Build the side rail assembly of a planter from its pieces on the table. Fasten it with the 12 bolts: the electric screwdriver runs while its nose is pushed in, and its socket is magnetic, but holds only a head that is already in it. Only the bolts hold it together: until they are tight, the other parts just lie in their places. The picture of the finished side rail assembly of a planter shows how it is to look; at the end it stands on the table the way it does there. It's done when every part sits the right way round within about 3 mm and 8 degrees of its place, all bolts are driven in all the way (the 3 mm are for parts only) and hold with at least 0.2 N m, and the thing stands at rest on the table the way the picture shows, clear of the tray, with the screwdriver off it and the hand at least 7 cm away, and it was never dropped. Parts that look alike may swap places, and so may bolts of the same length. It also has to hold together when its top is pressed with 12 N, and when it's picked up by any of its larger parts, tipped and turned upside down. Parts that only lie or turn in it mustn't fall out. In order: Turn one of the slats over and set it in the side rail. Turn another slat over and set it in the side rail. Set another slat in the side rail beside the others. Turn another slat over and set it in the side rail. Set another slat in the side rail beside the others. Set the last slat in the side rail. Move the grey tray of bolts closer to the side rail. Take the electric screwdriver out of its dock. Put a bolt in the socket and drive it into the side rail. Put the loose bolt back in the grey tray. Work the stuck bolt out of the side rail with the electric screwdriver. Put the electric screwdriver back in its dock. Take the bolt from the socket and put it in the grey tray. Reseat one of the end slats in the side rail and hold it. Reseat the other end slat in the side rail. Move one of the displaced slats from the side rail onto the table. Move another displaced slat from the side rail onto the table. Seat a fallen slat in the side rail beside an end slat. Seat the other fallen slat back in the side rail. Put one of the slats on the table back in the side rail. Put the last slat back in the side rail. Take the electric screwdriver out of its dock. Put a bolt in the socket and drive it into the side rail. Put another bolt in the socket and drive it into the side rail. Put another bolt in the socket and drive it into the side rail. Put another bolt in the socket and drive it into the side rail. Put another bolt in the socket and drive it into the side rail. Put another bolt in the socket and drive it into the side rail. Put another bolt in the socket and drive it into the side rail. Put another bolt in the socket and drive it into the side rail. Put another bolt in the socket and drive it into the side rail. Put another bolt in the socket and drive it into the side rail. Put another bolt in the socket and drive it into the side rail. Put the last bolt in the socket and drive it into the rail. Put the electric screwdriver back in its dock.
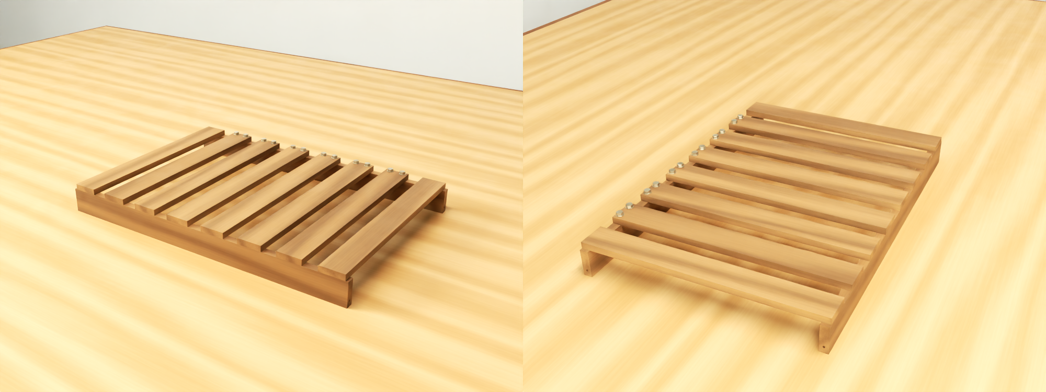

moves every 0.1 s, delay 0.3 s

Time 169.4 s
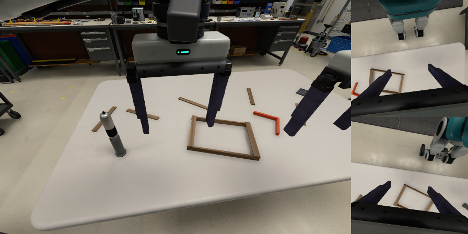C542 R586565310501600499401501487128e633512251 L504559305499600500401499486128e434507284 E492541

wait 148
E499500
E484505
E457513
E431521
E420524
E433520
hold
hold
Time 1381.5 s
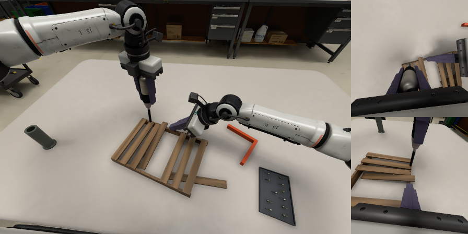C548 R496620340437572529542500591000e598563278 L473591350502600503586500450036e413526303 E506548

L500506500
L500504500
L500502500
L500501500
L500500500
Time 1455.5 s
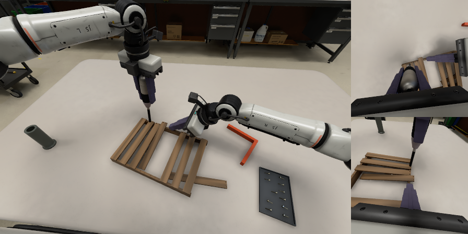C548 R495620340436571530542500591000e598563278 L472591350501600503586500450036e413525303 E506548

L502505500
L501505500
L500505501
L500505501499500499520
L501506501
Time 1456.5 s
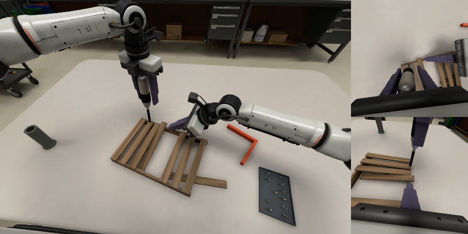C548 R495620340436571530542500591000e598563278 L473591350503600503586499449056e413526303 E506548

hold
hold
hold
hold
hold
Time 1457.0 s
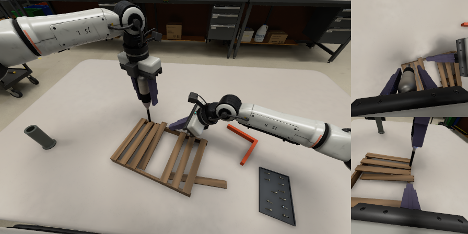C548 R495620340436571530542500591000e598563278 L472592350503600503586499450056e412526303 E506548

hold
hold
hold
hold
hold
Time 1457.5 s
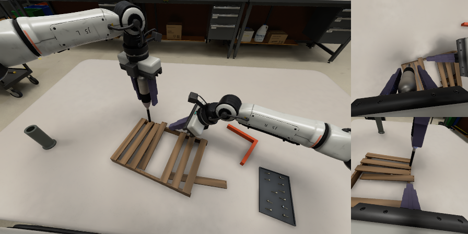C548 R495620340436571530542500591000e598563278 L472592350503600503586499450056e412526303 E506548

hold
hold
hold
hold
hold
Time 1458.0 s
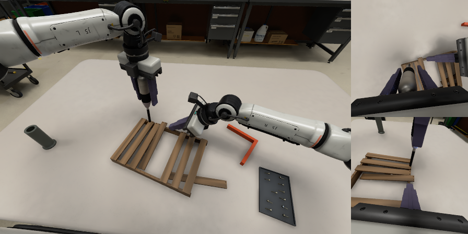C548 R495620340436571530542500591000e598563278 L472592350503600503586499450056e412526303 E506548

hold
hold
hold
hold
hold
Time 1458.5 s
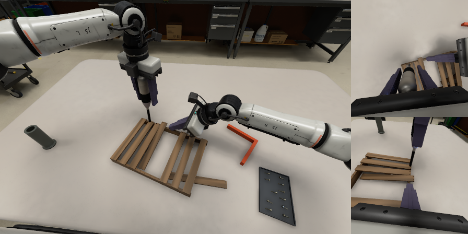C548 R495620340436571530542500591000e598563278 L472592350503600503586499450056e412526303 E506548

hold
hold
hold
hold
hold
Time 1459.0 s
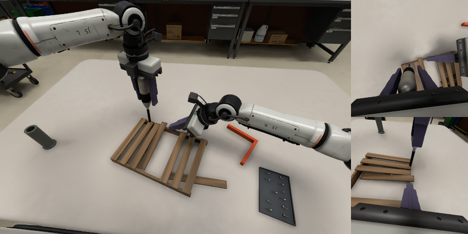C548 R495620340436571530542500591000e598563278 L472592350503600503586499450056e412526303 E506548

hold
hold
hold
hold
hold
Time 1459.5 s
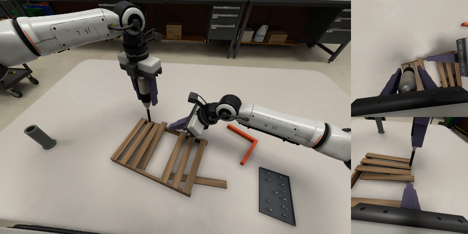C548 R495620340436571530542500591000e598563278 L472592350503600503586499450056e412526303 E506548

hold
hold
hold
hold
hold
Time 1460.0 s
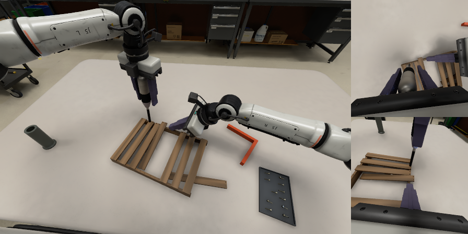C548 R495620340436571530542500591000e598563278 L472592350503600503586499450056e412526303 E506548

hold
hold
hold
hold
hold
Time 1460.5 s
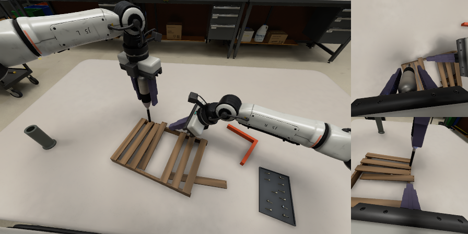C548 R495620340436571530542500591000e598563278 L472592350503600503586499450056e412526303 E506548

hold
hold
hold
hold
hold
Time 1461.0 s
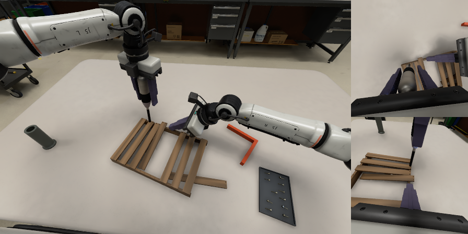C548 R495620340436571530542500591000e598563278 L472592350503600503586499450056e412526303 E506548

hold
hold
hold
hold
hold
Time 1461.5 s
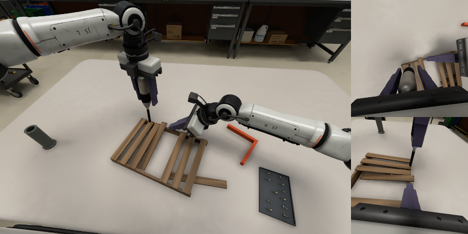C548 R495620340436571530542500591000e598563278 L472592350503600503586499450056e412526303 E506548

hold
hold
hold
hold
hold
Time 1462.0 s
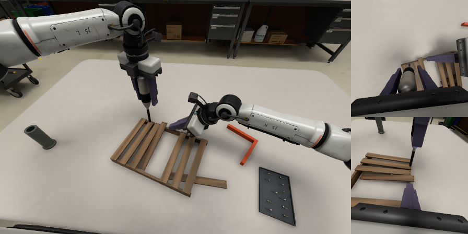C548 R495620340436571530542500591000e598563278 L472592350503600503586499450056e412526303 E506548

hold
hold
hold
hold
hold
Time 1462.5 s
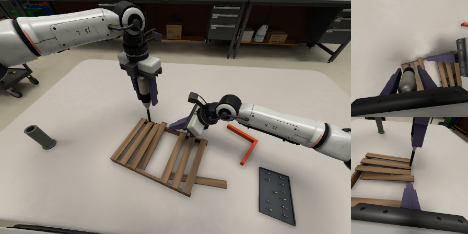C548 R495620340436571530542500591000e598563278 L472592350503600503586499450056e412526303 E506548

hold
hold
hold
hold
hold
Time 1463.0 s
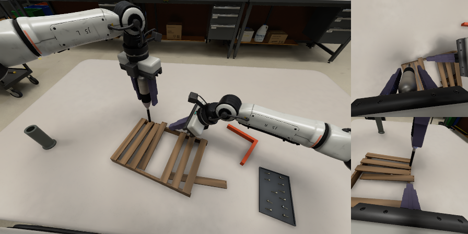C548 R495620340436571530542500591000e598563278 L472592350503600503586499450056e412526303 E506548

hold
hold
hold
hold
hold
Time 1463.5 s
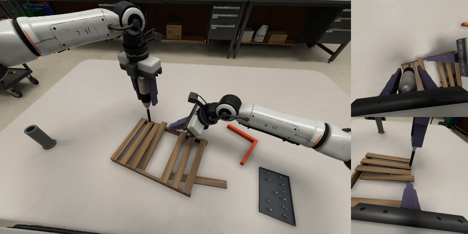C548 R495620340436571530542500591000e598563278 L472592350503600503586499450056e412526303 E506548

hold
hold
hold
hold
hold
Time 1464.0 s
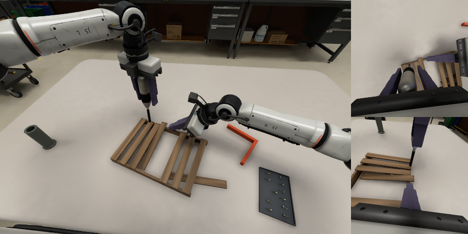C548 R495620340436571530542500591000e598563278 L472592350503600503586499450056e412526303 E506548

hold
hold
hold
hold
hold
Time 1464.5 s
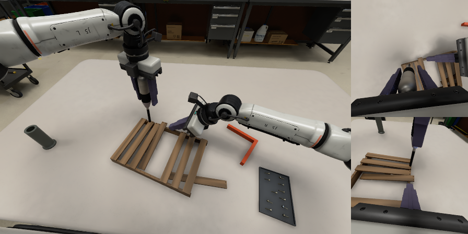C548 R495620340436571530542500591000e598563278 L472592350503600503586499450056e412526303 E506548

hold
hold
hold
hold
hold
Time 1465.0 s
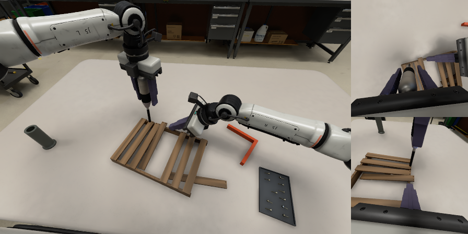C548 R495620340436571530542500591000e598563278 L472592350503600503586499450056e412526303 E506548

hold
hold
hold
hold
hold
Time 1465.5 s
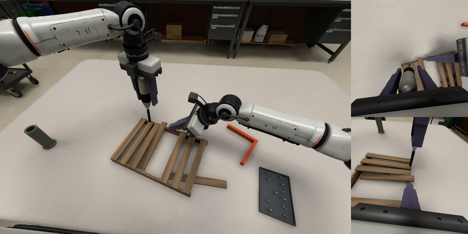C548 R495620340436571530542500591000e598563278 L472592350503600503586499450056e412526303 E506548

hold
hold
hold
hold
hold
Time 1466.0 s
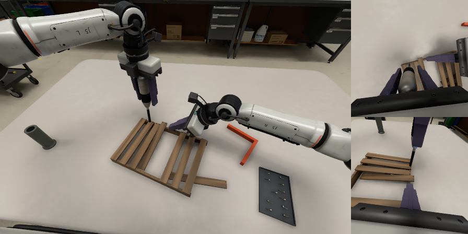C548 R495620340436571530542500591000e598563278 L472592350503600503586499450056e412526303 E506548

hold
hold
hold
hold
hold
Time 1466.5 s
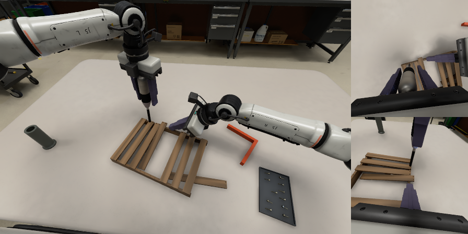C548 R495620340436571530542500591000e598563278 L472592350503600503586499450056e412526303 E506548

hold
hold
hold
hold
hold
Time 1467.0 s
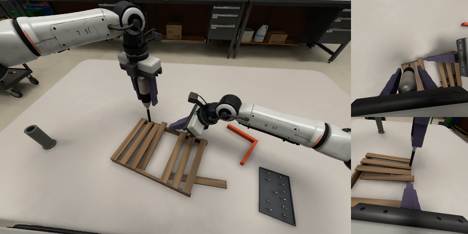C548 R495620340436571530542500591000e598563278 L472592350503600503586499450056e412526303 E506548

hold
hold
hold
hold
hold
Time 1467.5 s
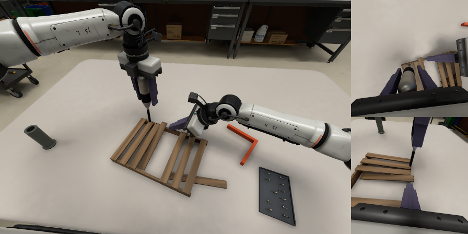C548 R495620340436571530542500591000e598563278 L472592350503600503586499450056e412526303 E506548

hold
hold
hold
hold
hold
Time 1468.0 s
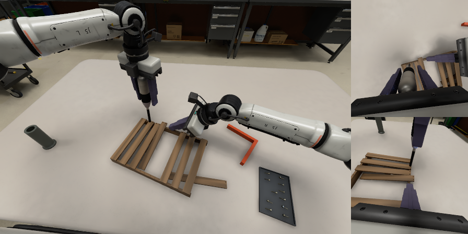C548 R495620340436571530542500591000e598563278 L472592350503600503586499450056e412526303 E506548

hold
hold
hold
hold
hold
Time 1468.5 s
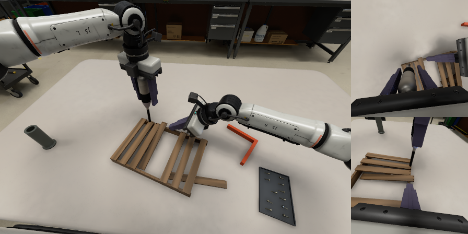C548 R495620340436571530542500591000e598563278 L472592350503600503586499450056e412526303 E506548

hold
hold
hold
hold
hold
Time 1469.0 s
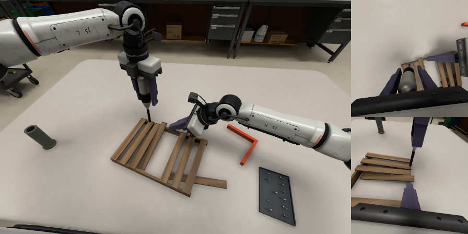C548 R495620340436571530542500591000e598563278 L472592350503600503586499450056e412526303 E506548

hold
hold
hold
hold
hold
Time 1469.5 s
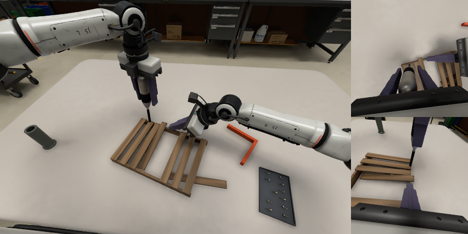C548 R495620340436571530542500591000e598563278 L472592350503600503586499450056e412526303 E506548

hold
hold
hold
hold
hold
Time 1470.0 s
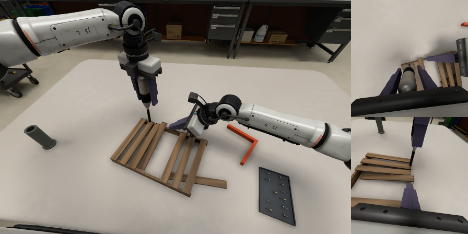C548 R495620340436571530542500591000e598563278 L472592350503600503586499450056e412526303 E506548

hold
hold
hold
hold
hold
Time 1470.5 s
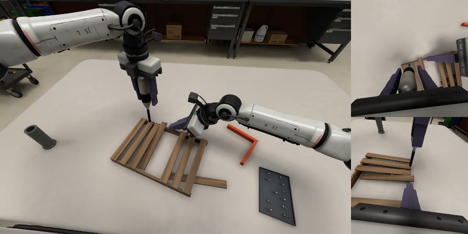C548 R495620340436571530542500591000e598563278 L472592350503600503586499450056e412526303 E506548

hold
hold
hold
hold
hold
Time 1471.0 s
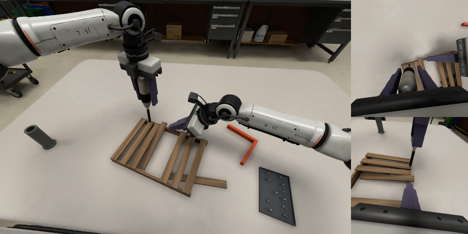C548 R495620340436571530542500591000e598563278 L472592350503600503586499450056e412526303 E506548

hold
hold
hold
hold
hold
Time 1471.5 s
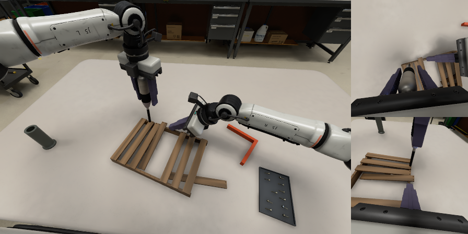C548 R495620340436571530542500591000e598563278 L472592350503600503586499450056e412526303 E506548

hold
hold
hold
hold
hold
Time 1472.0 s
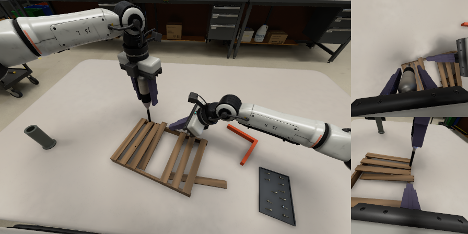C548 R495620340436571530542500591000e598563278 L472592350503600503586499450056e412526303 E506548

hold
hold
hold
hold
hold
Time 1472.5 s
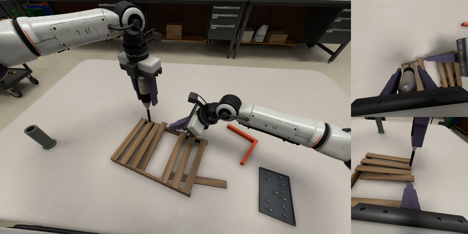C548 R495620340436571530542500591000e598563278 L472592350503600503586499450056e412526303 E506548

hold
hold
hold
hold
hold
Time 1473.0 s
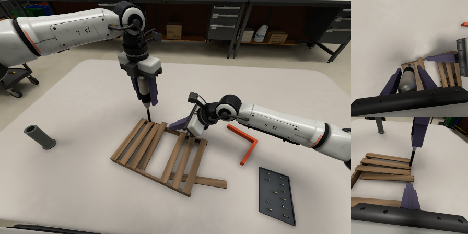C548 R495620340436571530542500591000e598563278 L472592350503600503586499450056e412526303 E506548

hold
hold
hold
hold
hold
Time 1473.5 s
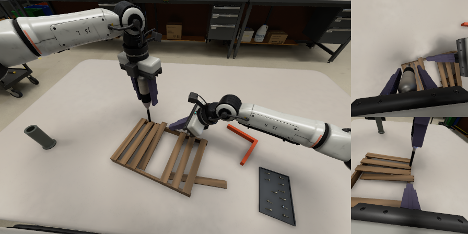C548 R495620340436571530542500591000e598563278 L472592350503600503586499450056e412526303 E506548

hold
hold
hold
hold
hold
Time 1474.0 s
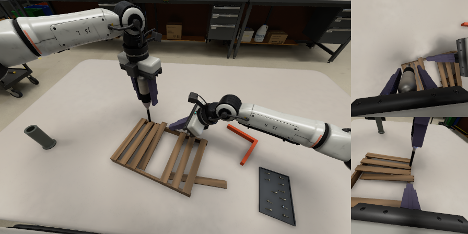C548 R495620340436571530542500591000e598563278 L472592350503600503586499450056e412526303 E506548

hold
hold
hold
hold
hold
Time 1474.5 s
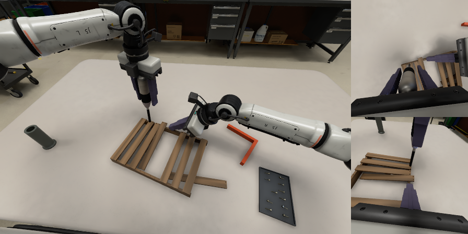C548 R495620340436571530542500591000e598563278 L472592350503600503586499450056e412526303 E506548

hold
hold
hold
hold
hold
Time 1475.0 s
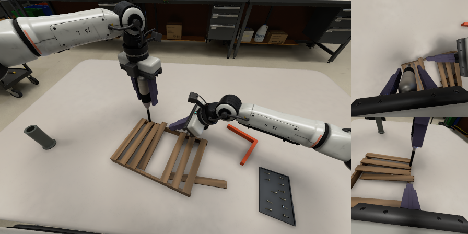C548 R495620340436571530542500591000e598563278 L472592350503600503586499450056e412526303 E506548

hold
hold
hold
hold
hold
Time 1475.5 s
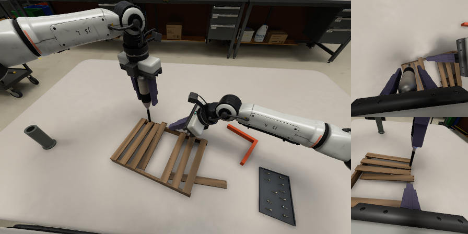C548 R495620340436571530542500591000e598563278 L472592350503600503586499450056e412526303 E506548

hold
hold
hold
hold
hold
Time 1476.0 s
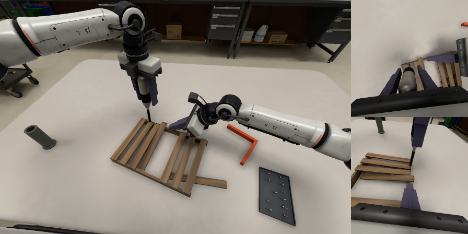C548 R495620340436571530542500591000e598563278 L472592350503600503586499450056e412526303 E506548

hold
hold
hold
hold
hold
